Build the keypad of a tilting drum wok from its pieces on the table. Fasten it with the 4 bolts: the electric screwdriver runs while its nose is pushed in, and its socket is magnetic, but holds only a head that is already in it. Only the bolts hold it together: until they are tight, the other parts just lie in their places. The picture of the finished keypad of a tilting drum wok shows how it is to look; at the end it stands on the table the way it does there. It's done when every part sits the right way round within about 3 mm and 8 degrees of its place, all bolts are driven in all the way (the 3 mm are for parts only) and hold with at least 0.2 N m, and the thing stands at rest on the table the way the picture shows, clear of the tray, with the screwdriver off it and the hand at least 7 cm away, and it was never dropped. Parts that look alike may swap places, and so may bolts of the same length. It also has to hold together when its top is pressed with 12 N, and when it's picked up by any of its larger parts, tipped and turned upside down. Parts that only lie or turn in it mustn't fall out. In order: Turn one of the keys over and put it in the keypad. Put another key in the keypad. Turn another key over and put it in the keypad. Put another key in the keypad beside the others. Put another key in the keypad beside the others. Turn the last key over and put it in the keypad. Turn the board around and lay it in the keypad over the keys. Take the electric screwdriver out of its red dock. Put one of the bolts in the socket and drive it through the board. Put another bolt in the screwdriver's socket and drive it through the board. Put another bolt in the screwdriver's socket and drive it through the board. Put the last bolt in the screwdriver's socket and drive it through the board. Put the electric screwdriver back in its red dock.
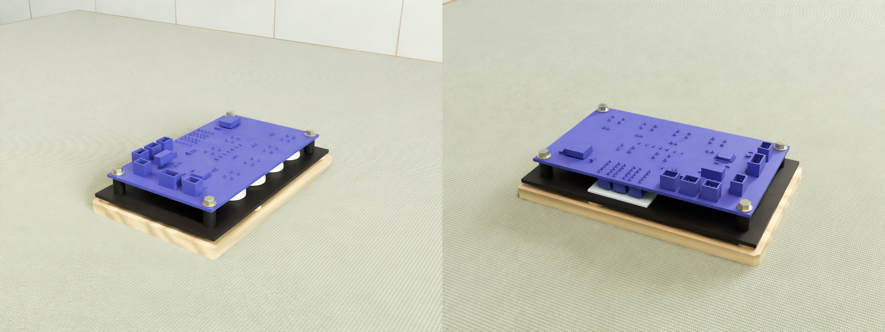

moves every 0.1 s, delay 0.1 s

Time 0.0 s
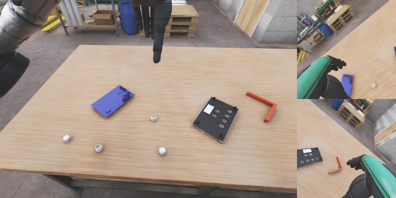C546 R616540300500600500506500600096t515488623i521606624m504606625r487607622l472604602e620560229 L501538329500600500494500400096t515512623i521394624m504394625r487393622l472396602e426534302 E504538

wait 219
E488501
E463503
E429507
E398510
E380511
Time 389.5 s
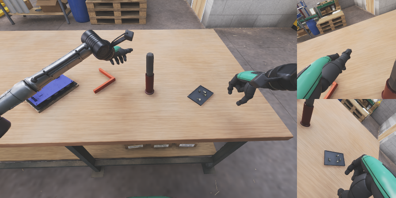C550 R582595334500600500480500598023t515520625i515573625m506543574r490541566l479539559e630533238 L477595379534593510519504402000t565405580i523419605m504416611r487421606l468432591e412561284 E499542

L510489503505500481500
L509491503506500481500e493508491
L508491503506500481500
L508491503506500481500
L509492503505500481500
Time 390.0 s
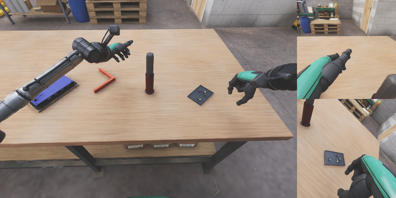C550 R582595334500600500480500598023t515520625i515573625m506543574r490541566l479539559e630533238 L483588381564575519521507402000t565405580i523419605m504416611r487421606l468432591e409566279 E499542

L509493502505500481500
L508493501506500481500
L507494502506499481500
L506495502506499481500
L506496502505500481500
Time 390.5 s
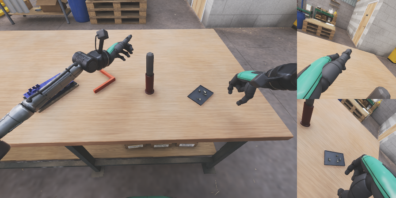C550 R582595334500600500480500598023t515520625i515573625m506543574r490541566l479539559e630533238 L488584383585547525524509403000t565405580i523419605m504416611r487421606l468432591e409572274 E499542

L506496502505500481500
L508495502506501481500e495488506
L507497502505500484500e488468516
L500498504503498488500
L499499502503499490500
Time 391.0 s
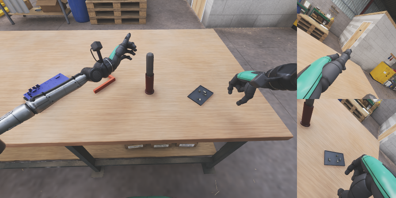C550 R582595334500600500480500598023t515520625i515573625m506543574r490541566l479539559e630533238 L491581384595516528527510404000t565405580i523419605m504416611r487421606l468432591e408569276 E499542

L504498500503500489500
L508496499504501487500
L512497496503501488500
L515498494502500492500
L515500494501499496500
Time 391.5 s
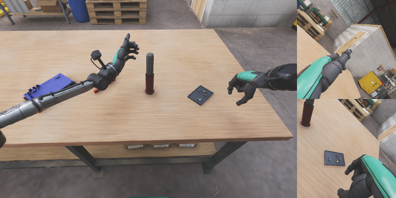C550 R582595334500600500480500598023t515520625i515573625m506543574r490541566l479539559e630533238 L495579384596495528529510405000t565405580i523419605m504416611r487421606l468432591e410564281 E499542

L513500495501500498500
L508500496
L504500498
hold
hold
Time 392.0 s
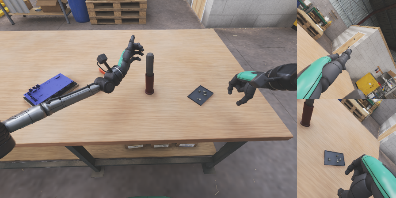C550 R582595334500600500480500598023t515520625i515573625m506543574r490541566l479539559e630533238 L500579382596492528529510405000t565405580i523419605m504416611r487421606l468432591e413568280 E499542

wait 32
L501500499
L503499498
L507499495e501503499
L513499491
L518500488
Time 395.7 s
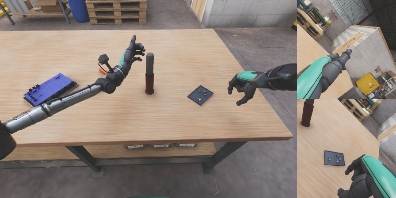C550 R582595334500600500480500598023t515520625i515573625m506543574r490541566l479539559e630533238 L502579380596492528529510405000t565405580i523419605m504416611r487421606l468432591e413569280 E499542

L520500488
L520501489
L519501489e508509497
L517501489
L513501489
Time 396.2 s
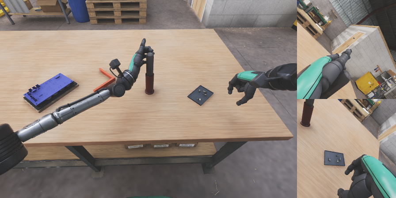C550 R582595334500600500480500598023t515520625i515573625m506543574r490541566l479539559e630533238 L512579375596492528529510405000t565405580i523419605m504416611r487421606l468432591e417575277 E499542

L509500489
L504501489
L501500491i500503499m500502499r500503499l501502499
L500500493
L500500495i500502499r500502499
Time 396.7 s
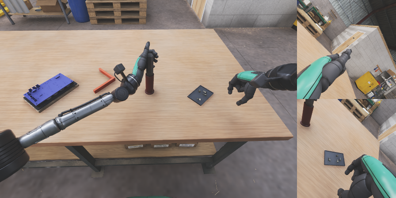C550 R582595334500600500480500598023t515520625i515573625m506543574r490541566l479539559e630533238 L515580370596492529529510405000t565405580i523421605m504417610r487423605l468431591e418578275 E499542

Ll500504499
Ll500504498
Ll500505498
Li500505496m500505496r500505496l501506496
Lt499499500m500506496l501505496
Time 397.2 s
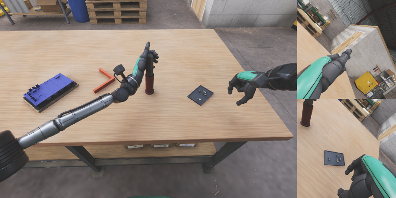C550 R582595334500600500480500598023t515520625i515573625m506543574r490541566l479539559e630533238 L515579369596492528529511405000t565405580i523422604m504418610r487424605l468432590e417578274 E499542

Lt498499499i500505497m500506497r500505497
Li500504498m500505497r501504497l500504498
Li500505497m500505497r501505497
Lt497499500i500505497m500506497r501505497l500504498
Lt495498499i500505496m500506496r500505497
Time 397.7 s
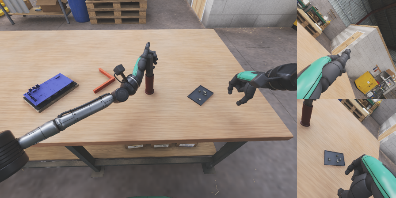C550 R582595334500600500480500598023t515520625i515573625m506543574r490541566l479539559e630533238 L515579369596492528529511405000t563403579i523430598m505428604r488433599l469435588e417578274 E499542

Lt494497499i499505496m500506496r500505496l501504498
Lt495498499i499505496m500505496r500505496
Lt496499499
Li500503498m500503497r500503498
Lt498499500i500503498m500503497r500502498
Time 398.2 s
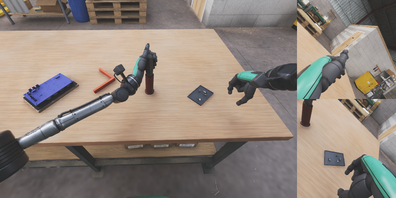C550 R582595334500600500480500598023t515520625i515573625m506543574r490541566l479539559e630533238 L515579369596492528529510405000t555401578i522437593m505435599r488439594l470436588e417578274 E499542

Li500503497r500502498
Lm500503497r500502498
Li500503497m500503497r500502498
Lr500502498
Lm500503497r500502498
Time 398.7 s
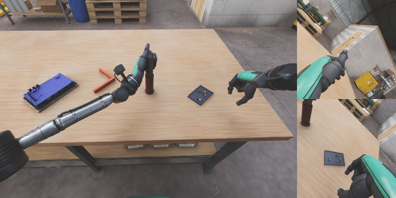C550 R582595334500600500480500598023t515520625i515573625m506543574r490541566l479539559e630533238 L515579369596492528529510405000t554400578i522440591m505440594r488442591l470437588e417578275 E499542

Li500502497m500502497r500502498
Lt501501500i500502497m500502497r500502498
L498501501t504502501m501502497r500502498
L499501502t506503501i500502497m501502497r500502498
L501501504t506502501i500502497m500502497r500502498l500502499
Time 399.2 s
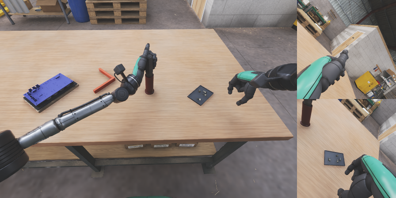C550 R582595334500600500480500598023t515520625i515573625m506543574r490541566l479539559e630533238 L515579369596492528529510405000t556401578i522442590m505443590r488445590l470438587e417578275 E499542

L502500504i500502497r500502498
L502500505t498499500i500502497m500502497r500502498
L502499505m500502497r500502498l500501499
L502499505i500502497m500502497r501502498l500501499
L502498505t501501500i500502497m500502497r501502498l500501499
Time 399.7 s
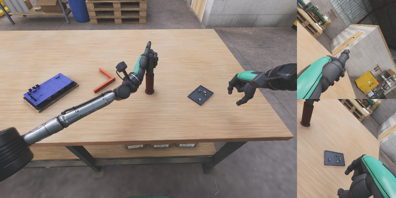C550 R582595334500600500480500598023t515520625i515573625m506543574r490541566l479539559e630533238 L516579372596493528529510405000t559402579i522444588m505446588r487447587l469440586e419578276 E499542

L503498506t505502501i500502497m500502497r500502497l500501499
L503498506t506503501m500502497
L502499504i500502497m500502497r500502497l500501499
L501499502m500501497
L501499501i500502497m500501497r500501497l501501499
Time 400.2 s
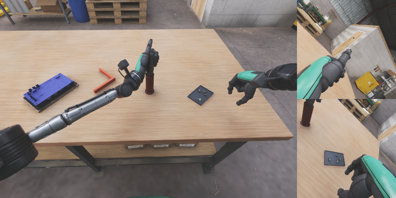C550 R582595334500600500480500598023t515520625i515573625m506543574r490541566l479539559e630533238 L517579374596492529529510405000t565405580i522446586m505449585r488450584l469442584e422577278 E499542

Lm500501497r500501497
Li500502497m500501497l500501499
Lm500501497r500501497l500501499
L501499500i500502497m500501497r500501497l500501499
Lm500501497l500501499
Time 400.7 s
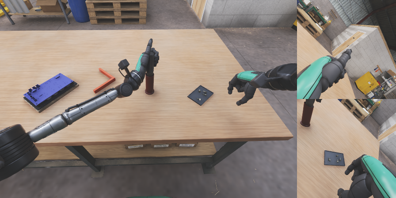C550 R582595334500600500480500598023t515520625i515573625m506543574r490541566l479539559e630533238 L518579375595492529529510405000t565405580i522448585m505451583r488452581l470443583e422577278 E499542

Lm500501497r500501497l500501499
Lt499499500i500502497m500501497l500501499
Lm500501497r500501497l500501499
Lm500501497l500501499
L500499500m500501497r500501497l500501499
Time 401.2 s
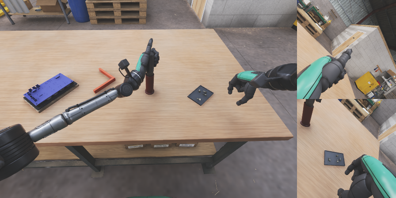C550 R582595334500600500480500598023t515520625i515573625m506543574r490541566l479539559e630533238 L518579375596492529529510405000t567405580i522450584m505453582r488454580l470444582e422577278 E499542

L500498499i500501497m500501496
L500495499r500501497l500501499
L500490499i500501497m500501496
L500485500r500501497
L500480500i500501497l500501499
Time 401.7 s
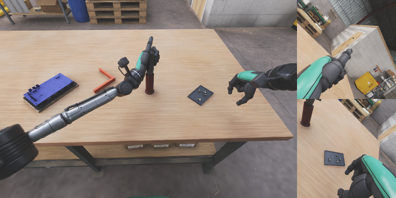C550 R582595334500600500480500598023t515520625i515573625m506543574r490541566l479539559e630533238 L518576374596492528529510405000t567405580i522451583m505454581r488455579l470446580e422577278 E499542

L500475501m500501496
L498469501i500501497r500501497
L497464500l501501499
L498460500i500501497m500501496
L500460500499500501500r500501497
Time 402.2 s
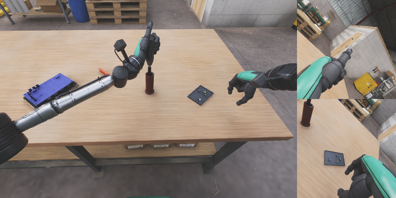C550 R582595334500600500480500598023t515520625i515573625m506543574r490541566l479539559e630533238 L517561375595491528529510405000t567405580i522452582m505455580r488456578l470447579e418570281 E499542

L500461499i500501497l500501499
L500465498
L500474499i500501497m500501496r500501497
L501484499500500501500l500501499
Li500501497
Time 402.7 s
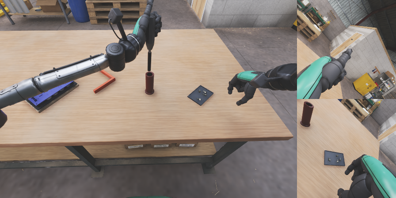C550 R582595334500600500480500598023t515520625i515573625m506543574r490541566l479539559e630533238 L518544375595492529529509405000t567405580i522452582m505456580r488457578l471448579e413555287 E499542

L500498500r500501497
Li500501497m500501496l500501499
Lr500501496
Li500501497
Lm500500496l500501499
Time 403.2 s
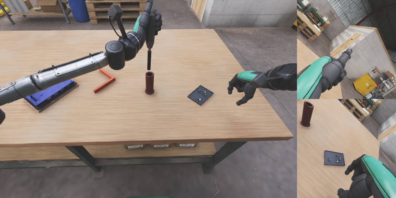C550 R582595334500600500480500598023t515520625i515573625m506543574r490541566l479539559e630533238 L518544375595492529529509405000t567405580i522453582m505457579r488458577l471449578e413554287 E499542

Li500501497
hold
Lm500500496
Ll500501499
hold
hold
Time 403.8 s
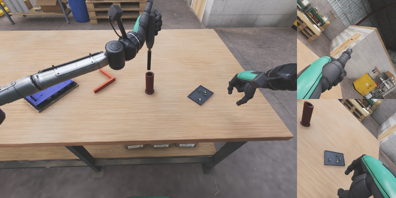C550 R582595334500600500480500598023t515520625i515573625m506543574r490541566l479539559e630533238 L518544375595492529529509405000t567405580i522454581m505457579r488458577l470450578e413554287 E499542

Li500501497
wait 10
L498499499
L495498498
L487499496500501501500
L476499493501502501500
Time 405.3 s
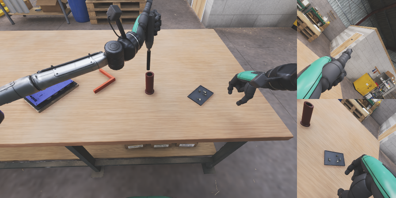C550 R582595334500600500480500598023t515520625i515573625m506543574r490541566l479539559e630533238 L517544374595492529529509405000t567405580i522454581m505457579r488458577l470450578e412554287 E499542

L463500490501503500500
L454501486501504500500
L449501485500504500500
L447500484501504500500
L447499484501505500500m500500496
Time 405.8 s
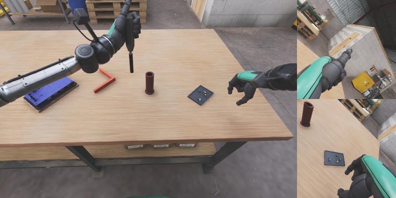C550 R582595334500600500480500598023t515520625i515573625m506543574r490541566l479539559e630533238 L497544369597492524525510404000t567405580i522454581m505457579r488458577l470450578e398556275 E499542

L447501484501505500500
L446501484501505499500
L445503484501504499500
L446503485501504499500r500500496
L450503484501504499500
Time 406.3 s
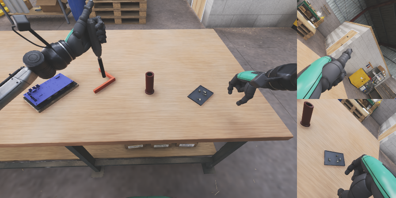C550 R582595334500600500480500598023t515520625i515573625m506543574r490541566l479539559e630533238 L470545360598491517518511402000t567405580i522454581m505458578r488459577l470450578e391570254 E499542

L459502486501504499500
L470501490501503499500i500501496m500500496r500500496e498504486
L482499494
hold
Lm500500496r500500496
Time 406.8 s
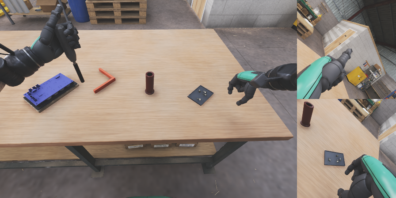C550 R582595334500600500480500598023t515520625i515573625m506543574r490541566l479539559e630533238 L451546354599489512513512402000t567405580i522454581m505458578r488459576l470450577e390574244 E499542

hold
L500499499
hold
Lm500500495r500500496
hold
hold
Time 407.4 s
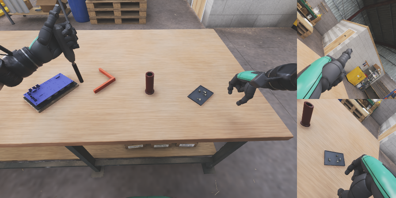C550 R582595334500600500480500598023t515520625i515573625m506543574r490541566l479539559e630533238 L450546354599489512513512402000t567405580i522454581m505458578r488459576l470450577e390574244 E499542

Ll501501499
hold
Lr500500496
Ll500501499
hold
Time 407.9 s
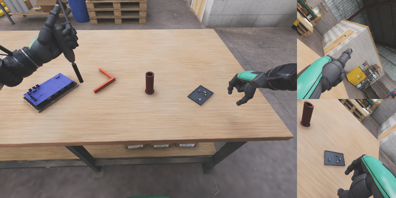C550 R582595334500600500480500598023t515520625i515573625m506543574r490541566l479539559e630533238 L450546354599489512513512402000t567405580i522455581m505459578r489460576l471451577e390574244 E499542

hold
Li500501497r500500496
Ll500501499
hold
Li500501496m500500495
Lr500500496
